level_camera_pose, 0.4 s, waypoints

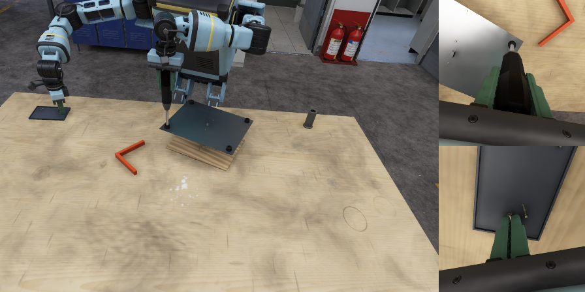R -633 822 1110, 0 100 0, -48 0 88, 2. L -136 542 930, 0 100 0, -99 0 13, 33. Base. Camera 837, 6 65 75, 100 -10 0
R342706527500600500452500588002 L466636482500600500401500513033 B500500500

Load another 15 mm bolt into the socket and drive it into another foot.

R342706527500600500452500588000 L466636482500600501401500513000
